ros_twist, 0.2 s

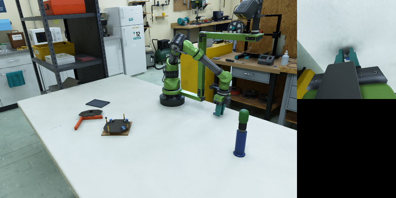R -40 343 18, 0 -10 -99, 100 0 0, 21. Camera 946 965 590, -56 -73 -38, -77 63 -6

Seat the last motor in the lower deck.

twist: {linear: {x: -0.004, y: -0.002, z: -0.014}, angular: {x: 0.00, y: 0.00, z: 0.00}}
gripper: {position: 0.021}
